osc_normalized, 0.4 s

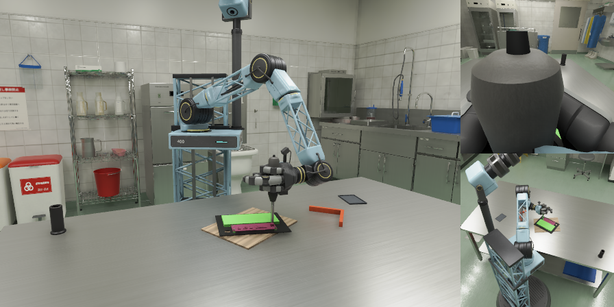R 664 292 183, 44 -90 2, -90 -44 -3, 0, tips 0 -1 169, 30 -38 66, 0 -18 99, -30 -37 65. Base. Camera 1651 323 444, -98 -9 -17, -9 100 0

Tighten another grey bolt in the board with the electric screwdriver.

[0.001, -0.008, -0.039, 0.000, 0.000, 0.000, 1.00, 0.000, 0.000, 0.000, 0.000, 0.000, 0.000, 0.000, 0.018, 0.007, 0.000, 0.000, 0.000, 0.000, 0.000, 0.000]
